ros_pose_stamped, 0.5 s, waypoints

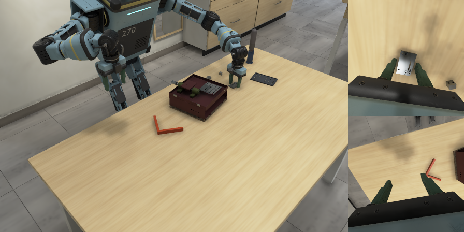R 442 -399 1046, 0 0 -100, 1 100 0, 77. L 585 351 774, -1 -1 -100, -100 8 1, 50. Base. Camera 1433 -1020 1768, -55 55 -62, 71 71 0
right_pose: {position: {x: 0.4423, y: -0.3988, z: 1.0463}, orientation: {x: 0.006, y: 1.000, z: 0.001, w: 0.000}}
right_gripper: {position: 0.0775}
left_pose: {position: {x: 0.5847, y: 0.3514, z: 0.7735}, orientation: {x: 0.679, y: -0.734, z: 0.000, w: 0.004}}
left_gripper: {position: 0.0497}
base: {forward: 0.0000, left: 0.0000, turn_left: 0.000}

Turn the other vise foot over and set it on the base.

right_pose: {position: {x: 0.4423, y: -0.3959, z: 1.0462}, orientation: {x: 0.006, y: 1.000, z: 0.001, w: 0.000}}
right_gripper: {position: 0.0825}
left_pose: {position: {x: 0.5848, y: 0.3515, z: 0.7754}, orientation: {x: 0.679, y: -0.734, z: 0.000, w: 0.004}}
left_gripper: {position: 0.0288}
